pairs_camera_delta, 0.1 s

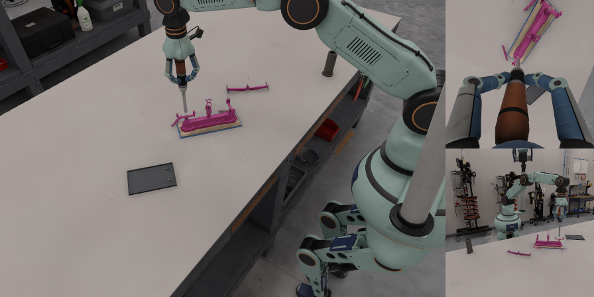R -127 -221 1050, 2 68 74, 33 69 -64, 22, tips 0 -25 144, 14 7 142, -14 7 142. Base. Camera 836, -1 -69 -73

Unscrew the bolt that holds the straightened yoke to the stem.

position x=-1 y=-3 z=-5 rotation rx=+0.1 ry=+6.9 rz=+7.3 grip=-15 thumb thumb_x=+0 thumb_y=+29 thumb_z=-16 index index_x=-20 index_y=-18 index_z=-17 middle middle_x=+18 middle_y=-16 middle_z=-14
